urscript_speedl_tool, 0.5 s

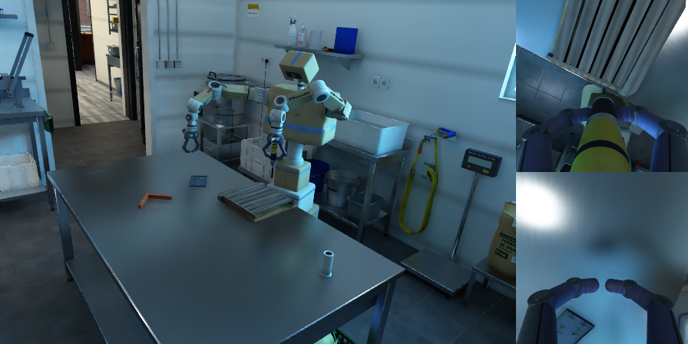R -366 803 2272, 0 100 0, 74 0 67, 7, tips 0 -12 130, 0 12 131. L 132 683 1917, 0 100 0, -93 0 37, 24, tips 0 22 130, 0 -19 130. Base. Camera 894, 3 37 93, 100 -7 0

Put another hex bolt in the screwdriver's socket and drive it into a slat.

speedl(in_tool([-0.001, 0.000, 0.000, 0.00, 0.00, 0.00]), a=5) # right
rq_move(242) # right
set_thumb([0.000, 0.000, 0.000]) # right
set_index([0.000, 0.000, 0.000]) # right
speedl(in_tool([0.002, 0.022, 0.032, 0.04, 0.15, 0.00]), a=5) # left
rq_move(236) # left
set_thumb([0.000, 0.000, 0.000]) # left
set_index([0.000, 0.000, 0.000]) # left
set_base([0.000, 0.000, 0.000])
